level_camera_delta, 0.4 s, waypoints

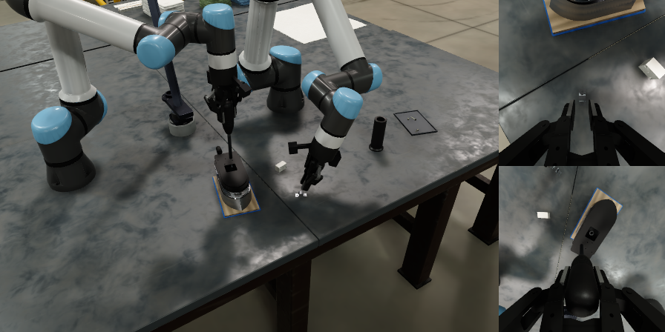R -97 628 1047, -1 100 -1, -71 -1 -70, 35. L 126 807 942, -35 94 0, 1 0 100, 21. Camera 865, -3 62 78, 100 5 0

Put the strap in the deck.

R497473498500500500465
